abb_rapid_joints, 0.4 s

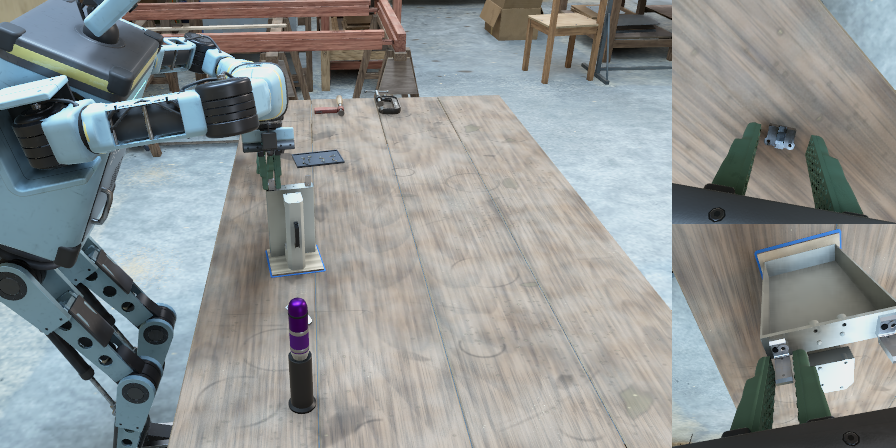R joints 126 11 -103 101 -85 97 -11, 437 -57 195, 5 -34 -94, 99 15 -1, 17. L joints 90 67 -86 114 -97 79 -101, 392 326 46, -14 -9 -99, -54 84 0, 40. Torso joints 421. Base. Camera 533 -1383 831, 3 87 -49, 100 -4 -1
T_ROB_R: MoveAbsJ [126.4,10.8,-102.9,101.3,-84.8,97.4,-10.9], vmax, fine, tool0;
T_ROB_R: g_MoveTo 16.8;
T_ROB_L: MoveAbsJ [90.2,67.4,-85.8,113.9,-96.7,78.8,-101.2], vmax, fine, tool0;
T_ROB_L: g_MoveTo 39.8;
Set_torso [420.5];
Set_base [0.0,0.0,0.0];

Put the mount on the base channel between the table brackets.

T_ROB_R: MoveAbsJ [128.9,10.2,-100.3,100.2,-81.8,100.0,-11.5], vmax, fine, tool0;
Set_base [0.0,-0.1,0.0];
